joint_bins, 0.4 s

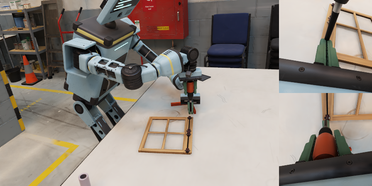R joints 104 17 -71 71 -106 101 117, 597 -105 175, 0 0 -100, -92 -40 0, 38. L joints 69 10 -56 64 -80 36 -67, 593 -93 47, 25 -90 -35, -96 -27 0, 2. Torso joints 419. Base. Camera 908 -1286 755, -42 81 -42, 91 41 -11

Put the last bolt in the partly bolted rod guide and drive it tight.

130 128 124 128 131 126 70 0 128 128 128 128 128 128 128 7 128 128 128 128
